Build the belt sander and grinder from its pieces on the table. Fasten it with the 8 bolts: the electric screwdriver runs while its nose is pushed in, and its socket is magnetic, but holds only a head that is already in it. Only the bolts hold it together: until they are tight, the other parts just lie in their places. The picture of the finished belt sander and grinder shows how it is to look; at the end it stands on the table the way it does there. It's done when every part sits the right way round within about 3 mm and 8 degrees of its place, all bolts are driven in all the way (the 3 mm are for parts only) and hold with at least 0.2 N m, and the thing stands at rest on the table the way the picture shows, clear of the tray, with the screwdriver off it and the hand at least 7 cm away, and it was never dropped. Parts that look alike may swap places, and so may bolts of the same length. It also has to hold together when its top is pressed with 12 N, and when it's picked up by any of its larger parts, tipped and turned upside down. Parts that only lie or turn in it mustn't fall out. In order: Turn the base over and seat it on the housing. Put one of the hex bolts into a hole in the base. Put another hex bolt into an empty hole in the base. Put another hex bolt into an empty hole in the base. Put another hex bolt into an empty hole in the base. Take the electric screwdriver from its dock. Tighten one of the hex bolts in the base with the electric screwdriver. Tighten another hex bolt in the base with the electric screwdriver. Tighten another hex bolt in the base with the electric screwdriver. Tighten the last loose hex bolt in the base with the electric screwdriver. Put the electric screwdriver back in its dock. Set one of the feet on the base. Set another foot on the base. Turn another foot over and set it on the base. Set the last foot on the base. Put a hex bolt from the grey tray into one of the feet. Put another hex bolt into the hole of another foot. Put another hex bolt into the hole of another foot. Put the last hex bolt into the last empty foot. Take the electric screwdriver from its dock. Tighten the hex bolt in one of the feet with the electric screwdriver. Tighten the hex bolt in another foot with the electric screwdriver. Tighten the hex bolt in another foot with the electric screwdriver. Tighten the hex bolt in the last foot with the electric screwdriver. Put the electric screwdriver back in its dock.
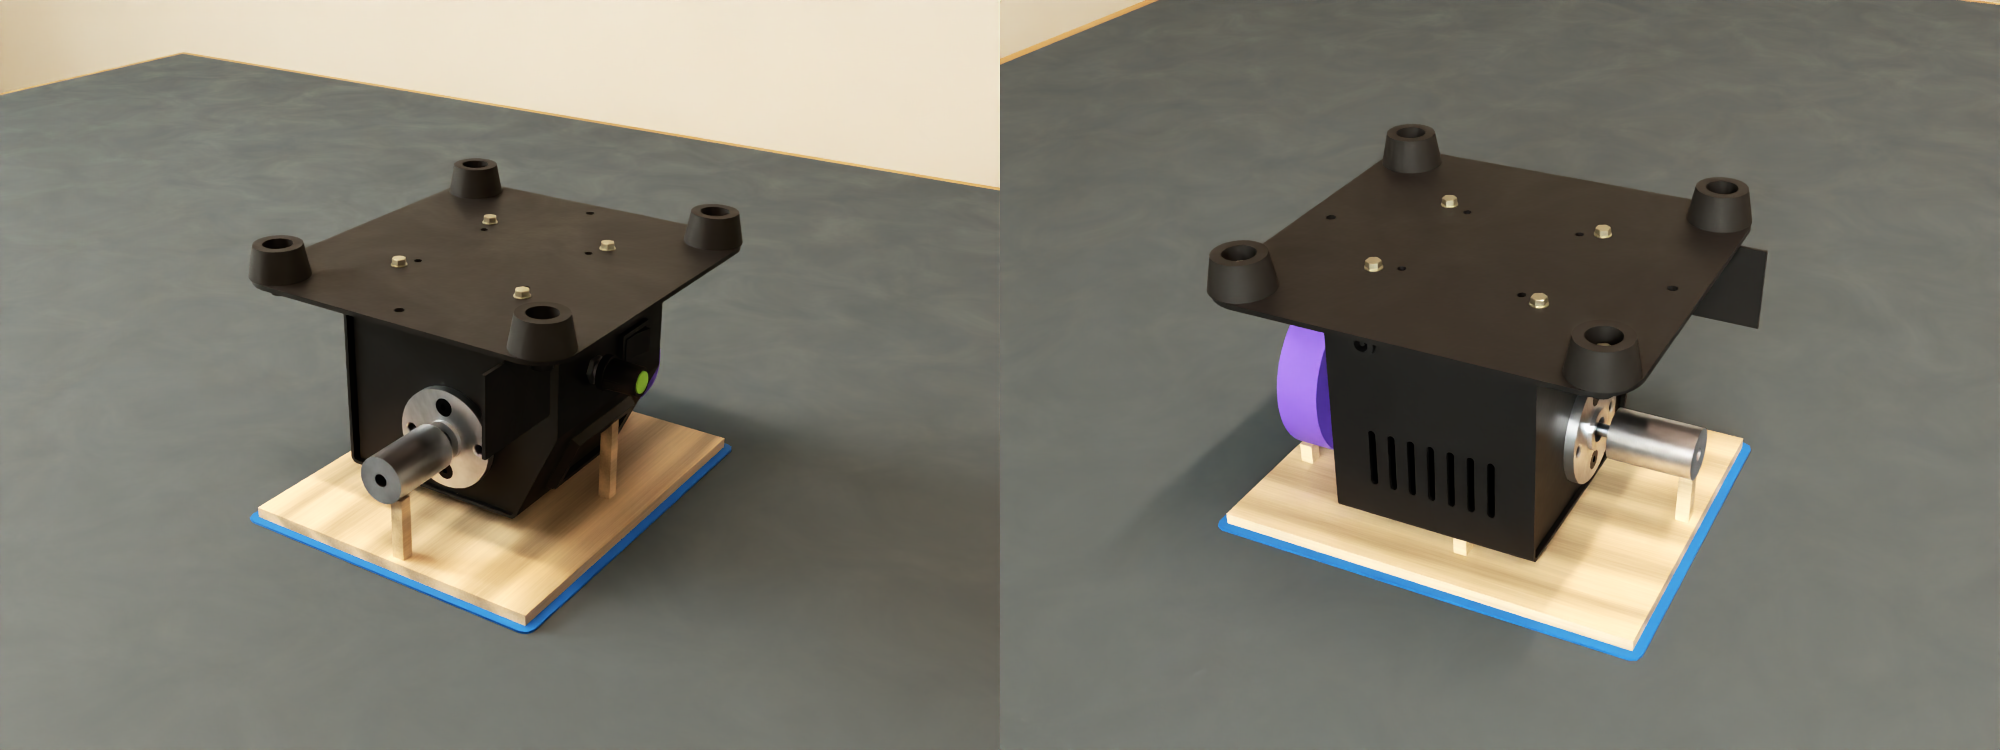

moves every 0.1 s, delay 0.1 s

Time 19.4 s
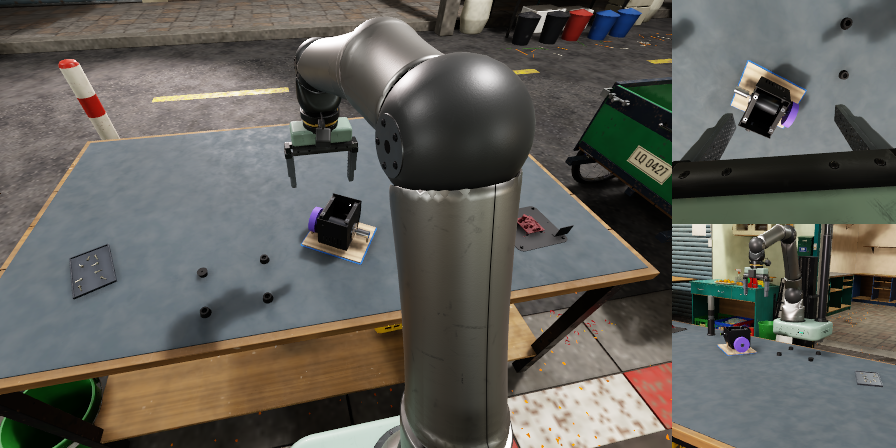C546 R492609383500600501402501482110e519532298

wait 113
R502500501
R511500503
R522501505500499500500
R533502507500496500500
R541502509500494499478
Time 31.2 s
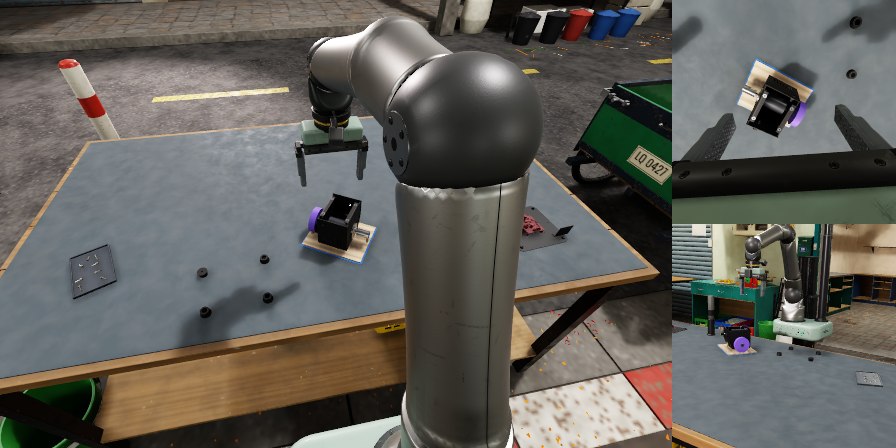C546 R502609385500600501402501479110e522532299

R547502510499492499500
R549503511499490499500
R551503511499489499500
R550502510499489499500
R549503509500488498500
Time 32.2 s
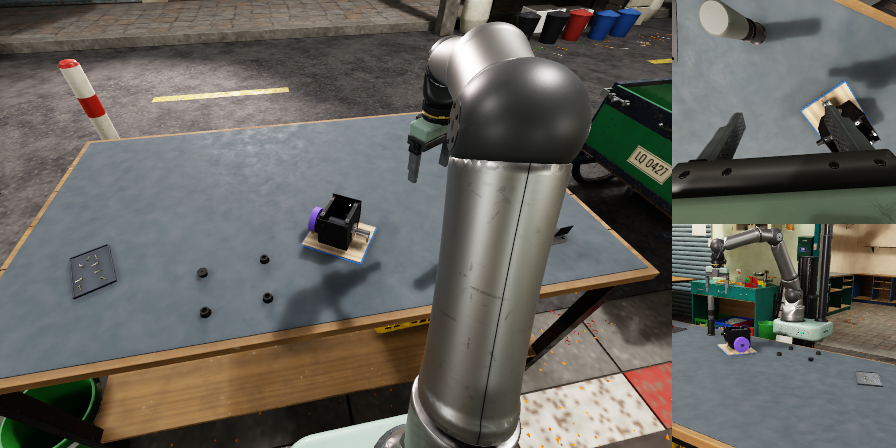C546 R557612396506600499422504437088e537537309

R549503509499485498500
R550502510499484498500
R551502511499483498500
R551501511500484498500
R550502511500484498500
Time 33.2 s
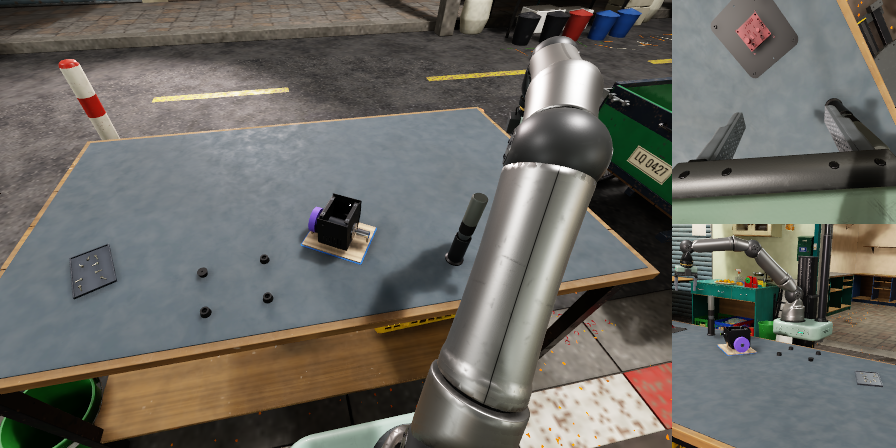C546 R613614406512599501474504403088e564557327

R547503509500486499500
R544503510499487498500
R539512506499487498500
R534525500500487498500
R527536500500487498500
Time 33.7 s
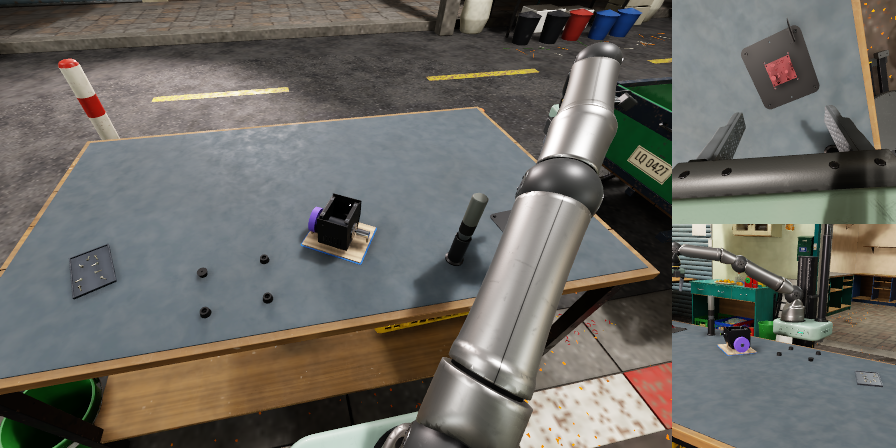C546 R637621409515599503501503400088e579578334

R520545505500488499500
R513551508499489499500
R506549507499490498500
R502546506500491498500
R502543503500493499500
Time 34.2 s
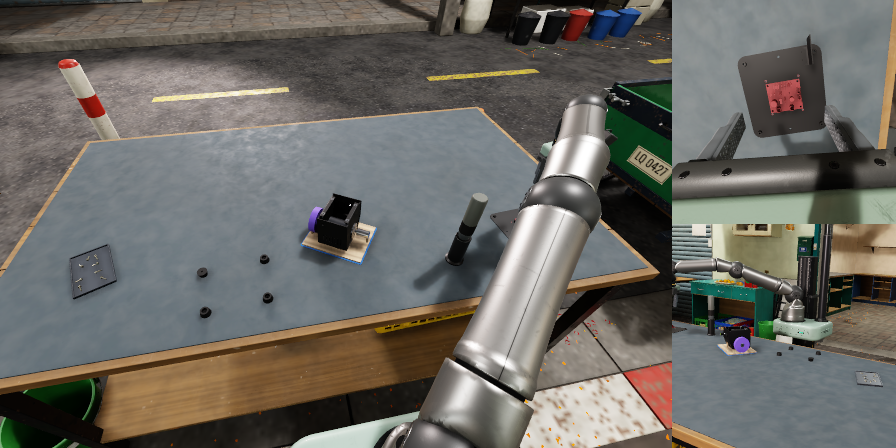C546 R643647413516599505522501402088e583585335

R501534501500496500500
R499524500500498500500
R500512499
R500504500
hold
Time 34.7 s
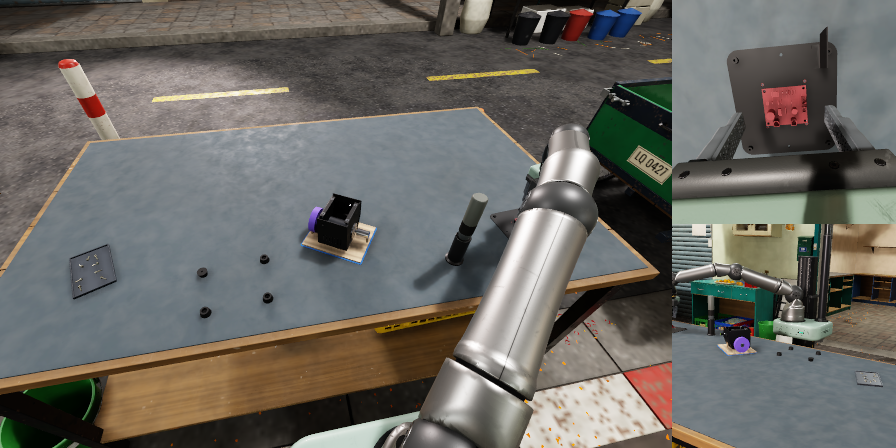C546 R643659413516599505526501403088e583588336

hold
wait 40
R500502500500500500492
R499509499
R499515499
R499518499
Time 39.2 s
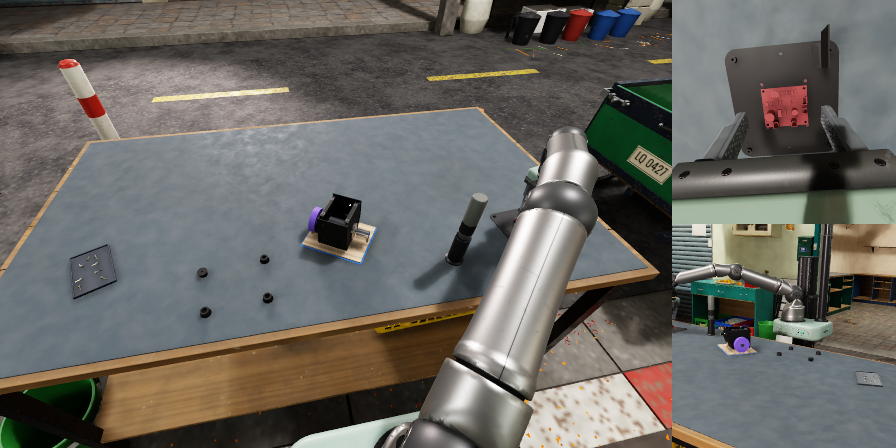C546 R643662412516599505526501403080e583588336

R499519500
R499520500
R499518500
R500514500
R500510500
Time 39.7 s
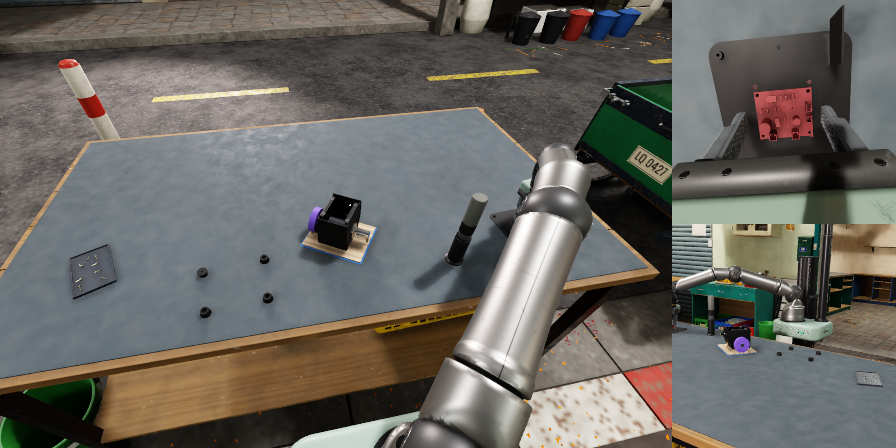C546 R643672412516599505526501403080e584592337

hold
R500501500
R500500500501499500460
R500500500500499500460
R501499500500500500460
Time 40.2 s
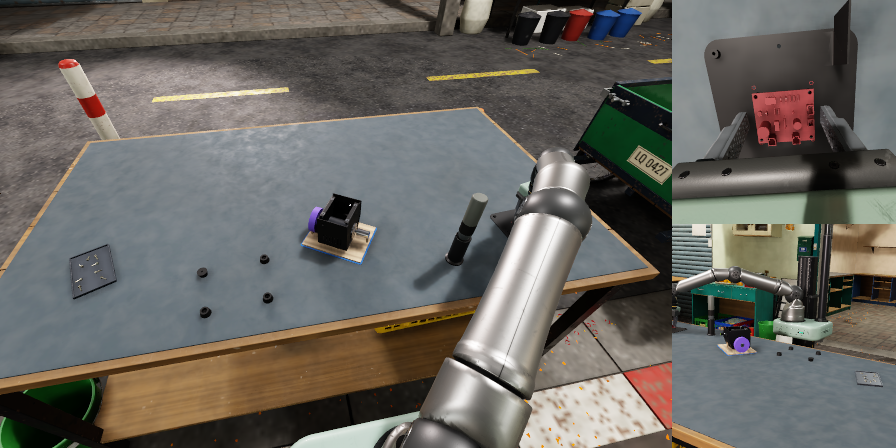C546 R643673412516599505526501404062e584592337

R500500501500500500490
R500500500500500500490
R500500500500500500490
hold
hold
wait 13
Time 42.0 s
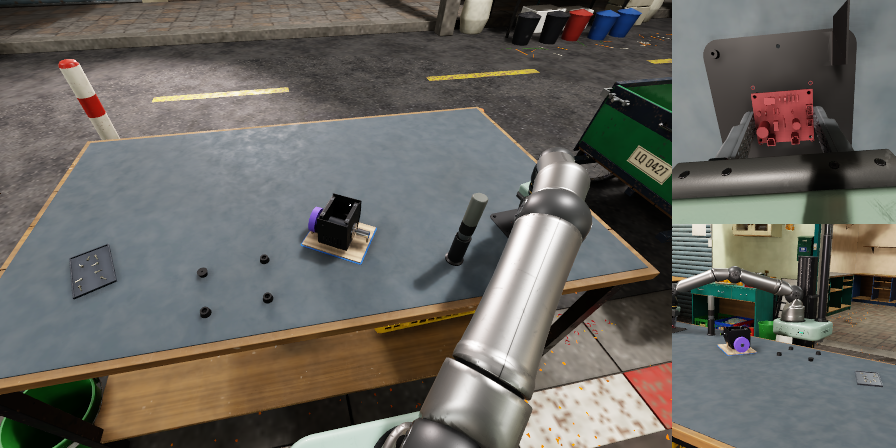C546 R643673412516599506526501404062e584592337

hold
hold
hold
hold
hold
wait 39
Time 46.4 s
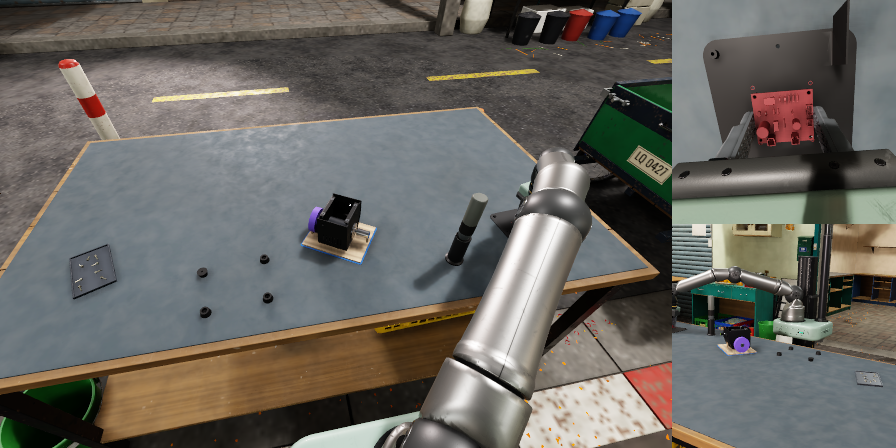C546 R643673412516599506526501404062e584592337

hold
hold
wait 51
R500498500
R500491500
R499480500
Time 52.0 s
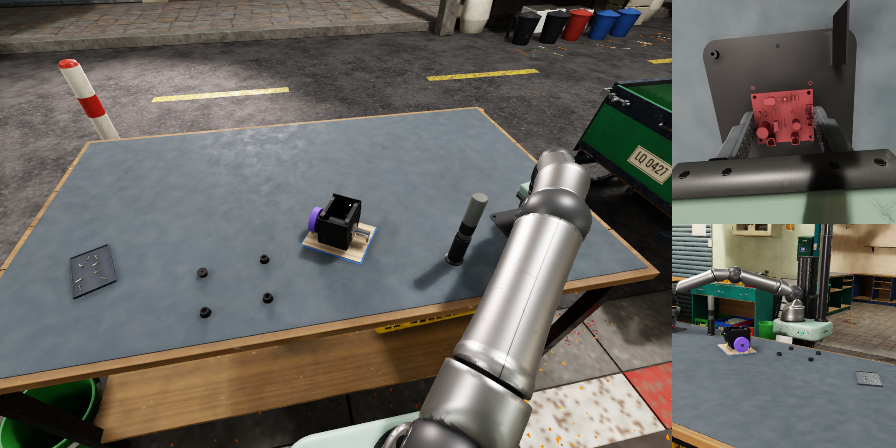C546 R642672412516599505526501404062e584591337

R499465499
R498455497
R496450493
R495448490
R495448488
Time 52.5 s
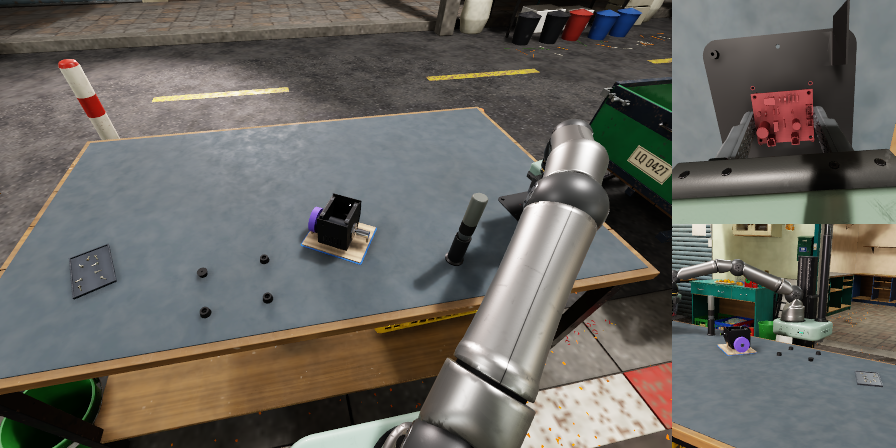C546 R641649410516599506526501404062e581578332

R495451487
R494451488
R493451488
R493452489
R492456491
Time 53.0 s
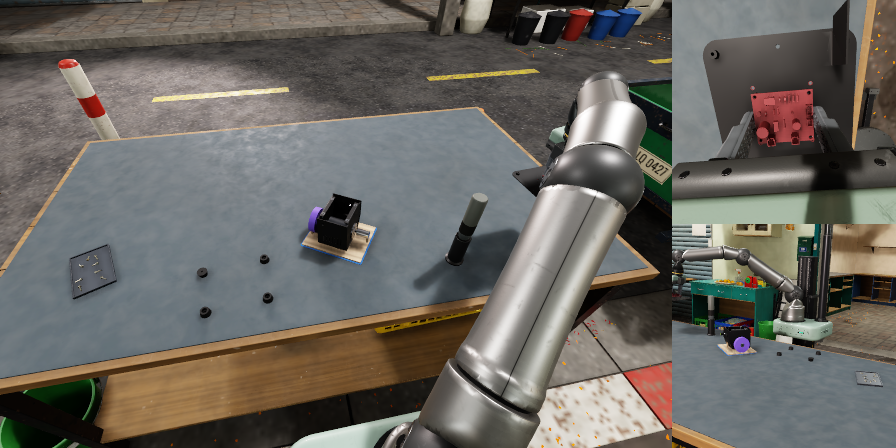C546 R637622403516599506526501404062e577564325

R493466494
R495478497
R498488499
R499495500
hold
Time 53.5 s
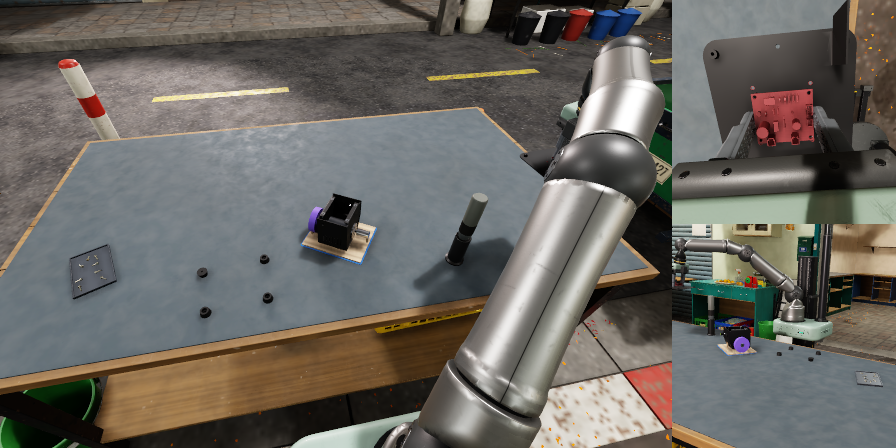C546 R635611401516599506526501404062e575561323

hold
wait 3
B500502500
B500509500
B500520500
B500532500
